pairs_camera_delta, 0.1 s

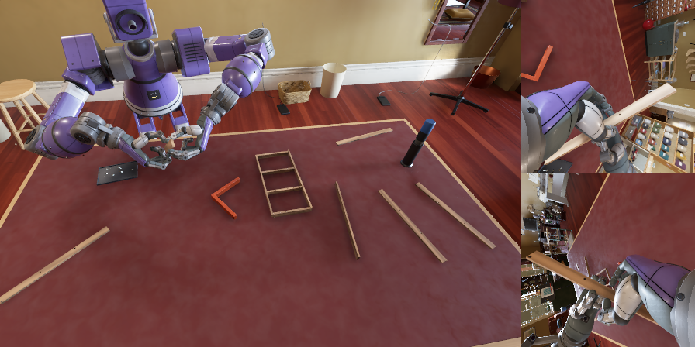R -266 -80 785, 93 -29 22, 26 95 16, 16, tips 17 25 107, 17 69 108, 6 44 74, -10 40 66. L -255 -78 759, -89 28 -36, -23 -96 -18, 15, tips 15 -30 124, 23 -60 126, 6 -61 125, -10 -43 56. Base. Camera 789, 2 -68 -73

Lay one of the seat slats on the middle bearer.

R: position x=-2 y=+0 z=-1 grip=-1 thumb thumb_x=+0 thumb_y=+0 thumb_z=+0 index index_x=+0 index_y=+0 index_z=+0 middle middle_x=+0 middle_y=+0 middle_z=+0 ring ring_x=+0 ring_y=+0 ring_z=+0 | L: grip=-15 thumb thumb_x=+2 thumb_y=-19 thumb_z=-6 index index_x=-2 index_y=+11 index_z=-4 middle middle_x=+0 middle_y=+9 middle_z=-3 ring ring_x=+0 ring_y=+0 ring_z=+1
